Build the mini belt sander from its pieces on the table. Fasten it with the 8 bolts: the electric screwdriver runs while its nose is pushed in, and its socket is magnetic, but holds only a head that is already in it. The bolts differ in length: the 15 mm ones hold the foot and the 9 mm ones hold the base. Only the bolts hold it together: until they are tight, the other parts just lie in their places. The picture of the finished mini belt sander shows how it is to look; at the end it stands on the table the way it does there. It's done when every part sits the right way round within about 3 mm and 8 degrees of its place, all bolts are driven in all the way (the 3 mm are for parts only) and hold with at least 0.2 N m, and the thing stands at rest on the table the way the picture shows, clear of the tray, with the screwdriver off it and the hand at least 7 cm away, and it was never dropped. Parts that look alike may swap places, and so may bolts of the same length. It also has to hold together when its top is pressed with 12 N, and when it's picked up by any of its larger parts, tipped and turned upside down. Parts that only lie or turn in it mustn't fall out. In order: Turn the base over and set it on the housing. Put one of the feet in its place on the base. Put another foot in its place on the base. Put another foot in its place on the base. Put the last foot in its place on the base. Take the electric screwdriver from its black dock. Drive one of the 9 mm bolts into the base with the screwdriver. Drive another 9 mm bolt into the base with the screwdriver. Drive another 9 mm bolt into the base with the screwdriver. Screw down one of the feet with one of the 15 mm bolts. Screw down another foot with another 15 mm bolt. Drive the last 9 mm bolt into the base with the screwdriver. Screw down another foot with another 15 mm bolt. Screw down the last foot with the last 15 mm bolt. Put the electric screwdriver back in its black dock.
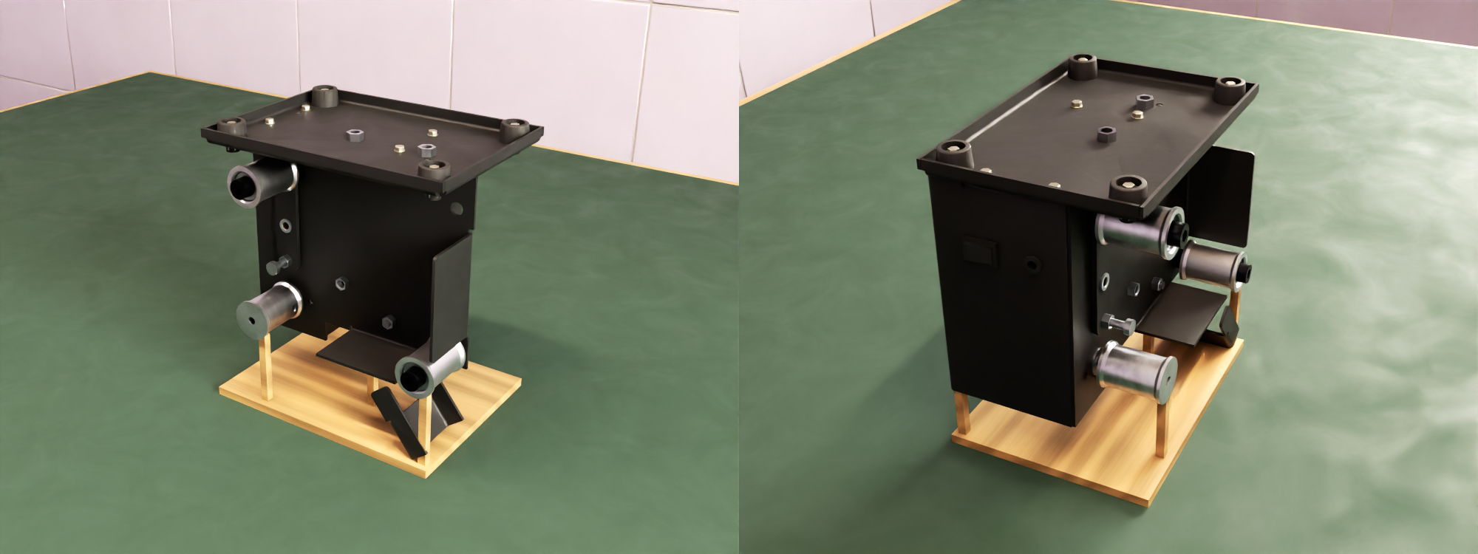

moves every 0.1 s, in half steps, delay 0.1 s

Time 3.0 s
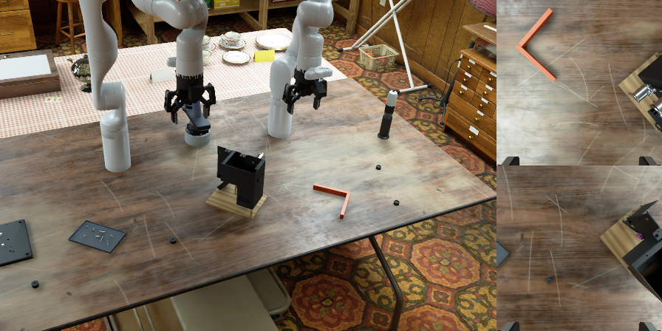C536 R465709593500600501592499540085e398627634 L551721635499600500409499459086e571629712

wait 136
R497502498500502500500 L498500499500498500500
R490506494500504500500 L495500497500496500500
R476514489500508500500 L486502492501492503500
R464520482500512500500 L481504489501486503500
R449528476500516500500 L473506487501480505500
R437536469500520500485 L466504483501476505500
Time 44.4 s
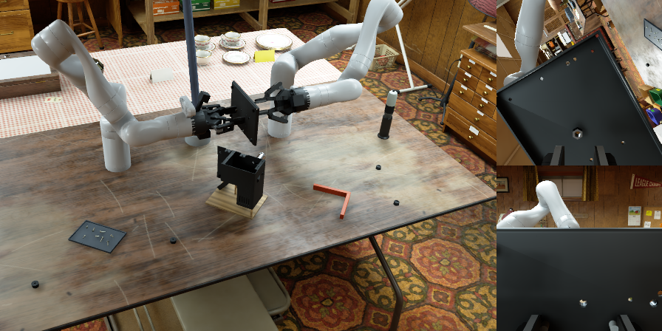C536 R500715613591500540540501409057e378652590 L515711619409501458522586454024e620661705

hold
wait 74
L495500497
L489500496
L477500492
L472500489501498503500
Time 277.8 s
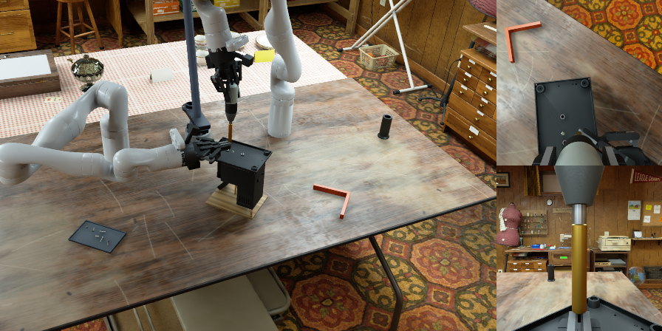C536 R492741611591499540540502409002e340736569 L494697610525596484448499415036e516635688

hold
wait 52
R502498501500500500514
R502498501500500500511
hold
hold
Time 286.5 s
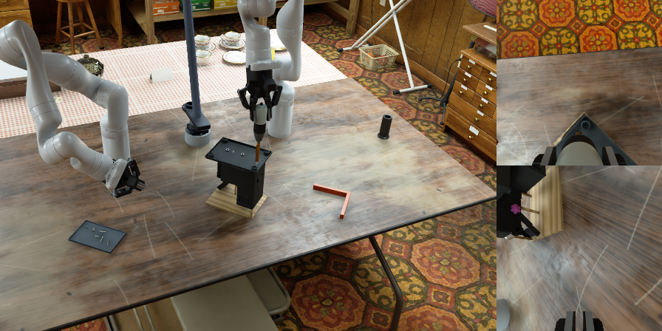C536 R422769588551574544454567441006e349655599 L515707598508596473405499468036e535629695

R438534483509520544500
R437534481508522543500
R436532480507522545500
R439530481507524545500
R442532481505524544500
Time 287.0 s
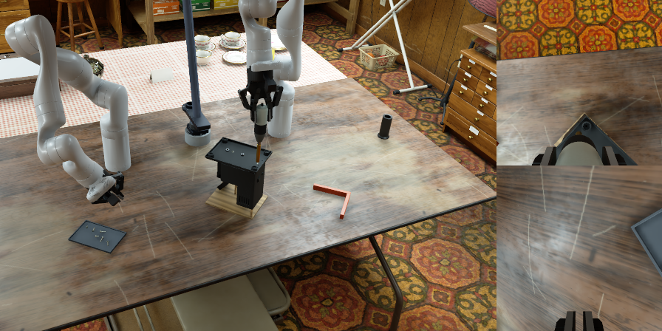C536 R406778584529586542422546459006e362651597 L515707598508596473405499468036e535629695

R440534480502524545500
R440534480500524544500
R441532482499524543500
R444532484499522538500
R455528486497518533500
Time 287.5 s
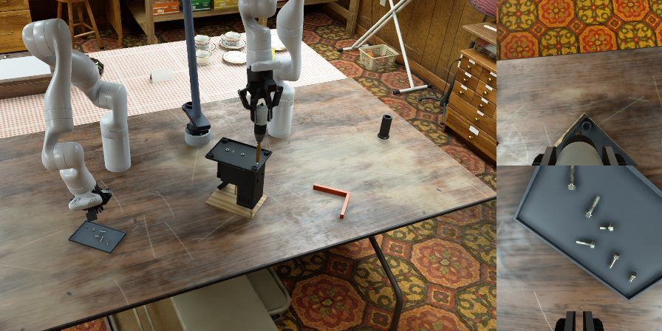C536 R390786579505592540403514479006e373651592 L515707598508596473405499468036e535629695

R463522488499514527500e526510483
R476512493498510520500
R484508496499506511500
R492504498499502506500
hold
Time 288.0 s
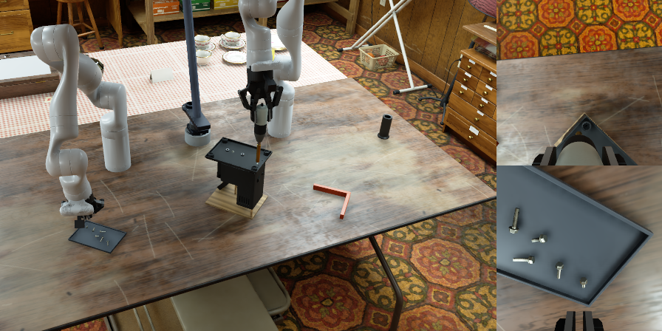C536 R384789577495592539401499488006e377652590 L515707598508596473405499468036e535629695

hold
hold
hold
hold
hold
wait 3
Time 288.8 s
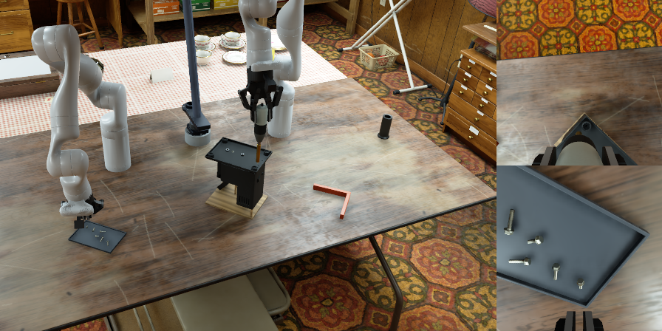C536 R384789577494592539401499488006e378652590 L515707598508596473405499468036e535629695

hold
hold
hold
hold
hold
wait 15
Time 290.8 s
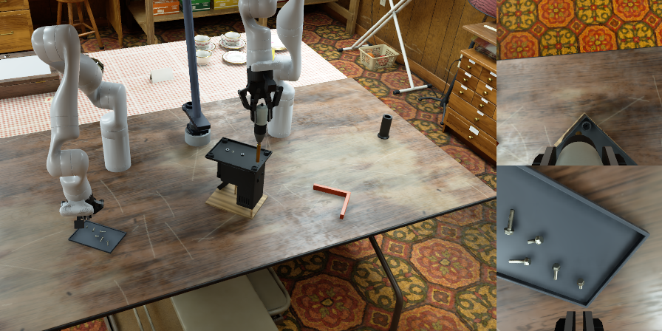C536 R384789577494592539401499488006e378652590 L515707598508596473405499468036e535629695

hold
hold
hold
hold
hold
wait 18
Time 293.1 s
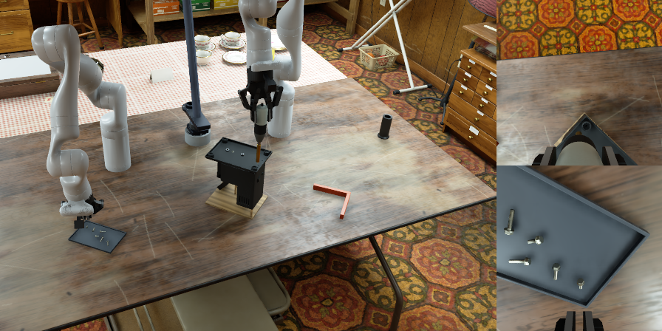C536 R384789577494592539401499488006e378652590 L515707598508596473405499468036e535629695

hold
hold
hold
hold
hold
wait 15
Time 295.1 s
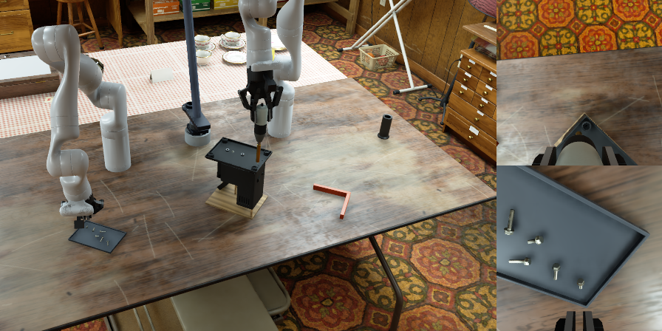C536 R384789577494592539401499488006e378652590 L515707598508596473405499468036e535629695

hold
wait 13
R500504500
R500510500
R500518500
R500522500
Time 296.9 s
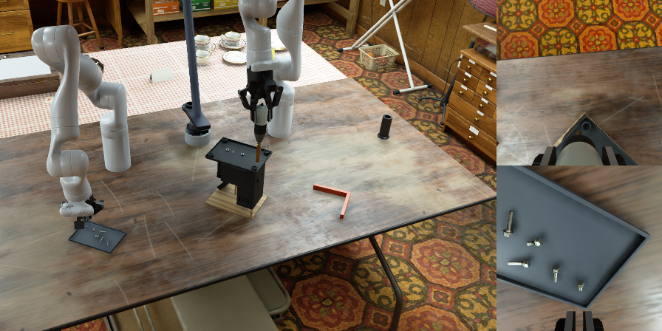C536 R384791577494592539401499488006e378653589 L515707598508596473405499468036e535629695

R499522502
R497518501
R498514499
R500512500
R500510500
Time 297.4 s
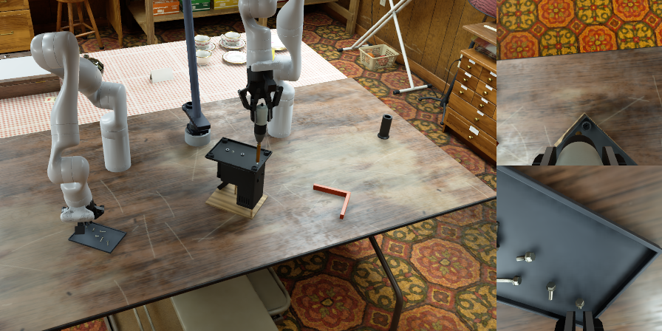C536 R383796577494592539401499488006e378656586 L515707598508596473405499468036e535629695

hold
hold
hold
hold
R500504500500500500495
hold
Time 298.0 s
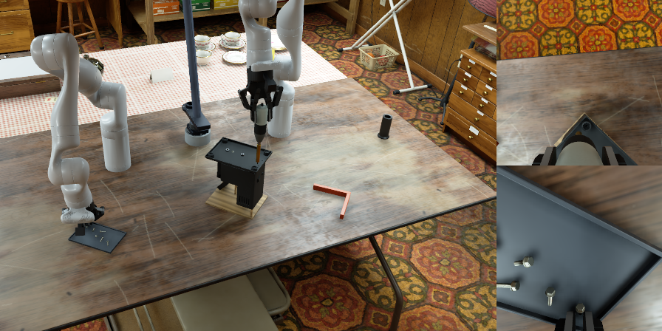C536 R384796577494592539401499488006e378656586 L515707598508596473405499468036e535629695

hold
hold
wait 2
R499502502
R499500502
R499496502
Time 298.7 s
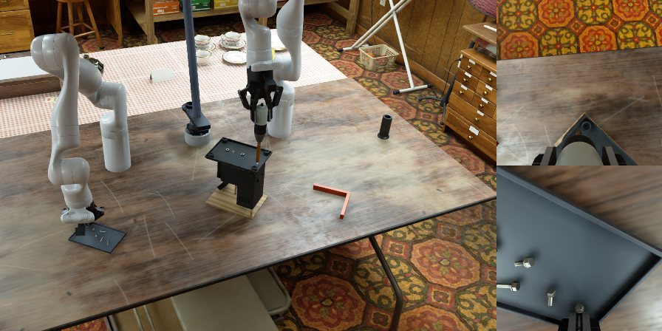C536 R384796577494592539401499488001e378656586 L515707598508596473405499468036e535629695

R498490499
R499486490
R499486481
R500492475
R497498468
